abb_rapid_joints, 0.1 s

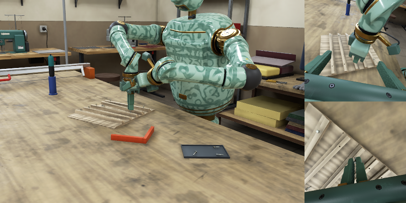R joints 113 -2 -115 80 -99 80 -111, 505 51 51, 0 0 -100, 26 97 0, 6. L joints 71 55 -59 100 -73 70 -83, 525 138 162, 0 -89 -45, -100 0 0, 110. Torso joints 212. Base. Camera 1206 1175 439, -57 -78 -26, -81 58 2
T_ROB_R: MoveAbsJ [112.7,-1.9,-114.7,79.6,-98.8,79.6,-110.7], vmax, fine, tool0;
T_ROB_R: g_MoveTo 6.2;
T_ROB_L: MoveAbsJ [71.3,54.8,-58.9,99.7,-73.0,70.1,-83.3], vmax, fine, tool0;
T_ROB_L: g_MoveTo 109.8;
Set_torso [212.0];
Set_base [0.0,0.0,0.0];

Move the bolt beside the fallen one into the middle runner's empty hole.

T_ROB_R: MoveAbsJ [112.6,-1.9,-114.7,79.7,-98.8,79.5,-110.6], vmax, fine, tool0;
T_ROB_R: g_MoveTo 3.4;
T_ROB_L: g_MoveTo 109.9;
Set_base [0.0,-0.1,0.0];
